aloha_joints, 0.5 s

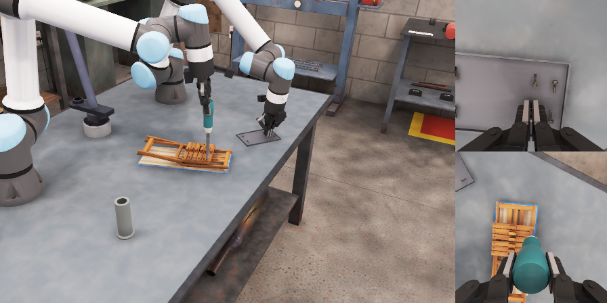R joints 29 9 100 117 90 3, 497 -27 238, 12 7 -99, 43 -90 -1, 34. L joints 2 26 106 122 96 150, 591 289 30, -17 11 -98, 55 84 0, 2. Camera 1077 -1069 772, -38 78 -51, 89 45 3
[0.041, 0.458, 1.845, 2.130, 1.674, 2.612, 0.02, 0.499, 0.149, 1.742, 2.049, 1.565, 0.055, 0.40]

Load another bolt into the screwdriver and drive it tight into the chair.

[0.041, 0.460, 1.845, 2.131, 1.675, 2.612, 0.00, 0.497, 0.150, 1.754, 2.063, 1.565, 0.052, 0.00]
